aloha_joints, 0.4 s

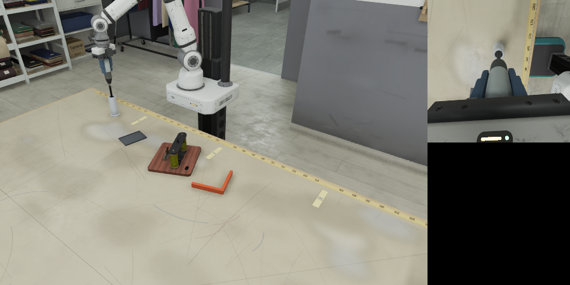R joints 31 10 113 -1 56 -125, 434 -231 260, 1 -2 -100, -100 -8 0, 34. Torso joints 455. Base. Camera 1359 1109 844, -67 -49 -55, -59 81 0
[0.545, 0.171, 1.976, -0.017, 0.984, -2.181, 0.31, 0.455, 0.000, 0.000, 0.000]

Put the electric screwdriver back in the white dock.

[0.549, 0.255, 2.054, -0.010, 0.825, -2.187, 0.00, 0.455, 0.000, 0.000, 0.000]
